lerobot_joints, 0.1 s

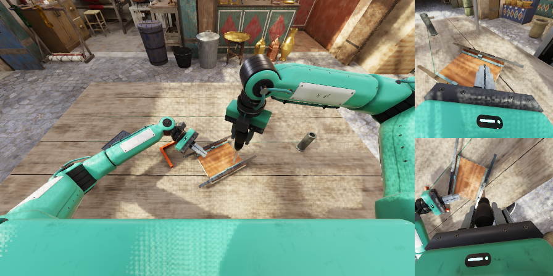R joints 90 37 -79 127 -84 99 121, 420 -110 269, 0 0 -100, -50 -87 1, 38. L joints 42 32 -60 92 118 -73 85, 473 15 81, -47 -80 -37, -80 56 -20, 2. Torso joints 619. Base. Head 0 52. Camera 131 0 642, 61 0 -79, 0 -100 0
{"right_j1.pos": 89.7, "right_j2.pos": 36.9, "right_j3.pos": -79.0, "right_j4.pos": 127.3, "right_j5.pos": -83.7, "right_j6.pos": 99.0, "right_j7.pos": 120.6, "right_grip.pos": 34, "left_j1.pos": 42.4, "left_j2.pos": 32.3, "left_j3.pos": -60.3, "left_j4.pos": 91.7, "left_j5.pos": 118.4, "left_j6.pos": -73.5, "left_j7.pos": 85.0, "left_grip.pos": 2, "t1.pos": 618.8, "forward.pos": 0.0, "left.pos": 0.0, "turn_left.pos": 0.0, "pan.pos": 0.0, "tilt.pos": 52.0}

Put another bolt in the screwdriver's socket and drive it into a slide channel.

{"right_j1.pos": 89.8, "right_j2.pos": 36.9, "right_j3.pos": -78.9, "right_j4.pos": 127.3, "right_j5.pos": -83.7, "right_j6.pos": 99.0, "right_j7.pos": 120.6, "right_grip.pos": 25, "left_j1.pos": 39.7, "left_j2.pos": 27.3, "left_j3.pos": -60.7, "left_j4.pos": 90.4, "left_j5.pos": 121.7, "left_j6.pos": -69.9, "left_j7.pos": 91.7, "left_grip.pos": 0, "t1.pos": 618.9, "forward.pos": 0.0, "left.pos": 0.2, "turn_left.pos": 0.0, "pan.pos": 0.1, "tilt.pos": 52.0}
